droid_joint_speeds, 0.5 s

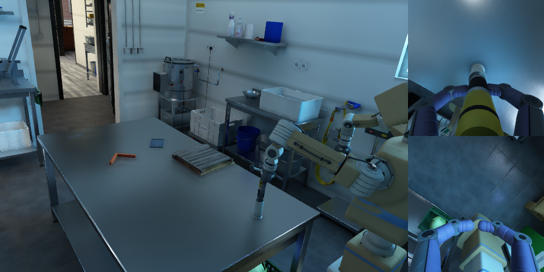R joints 101 40 -128 57 -65 23 -107, 468 -471 91, 0 -1 -100, -80 -60 0, 5, tips 0 -12 130, 0 10 130. L joints 110 21 -125 91 -64 11 -77, 456 250 126, 9 8 -99, 57 -82 -1, 23, tips 0 21 130, 0 -18 129. Torso joints 484. Base. Camera -326 1245 894, 73 -58 -37, -60 -80 7

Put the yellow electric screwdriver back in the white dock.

[0.00, 0.00, 0.00, 0.00, 0.00, 0.00, 0.00, 0.95, 0.000, 0.000, 0.000, 0.000, 0.000, 0.000, -0.01, 0.00, 0.00, 0.00, 0.00, 0.00, 0.00, 0.77, 0.000, 0.047, 0.025, 0.000, -0.064, 0.042, 0.000, 0.000, 0.000, 0.000]
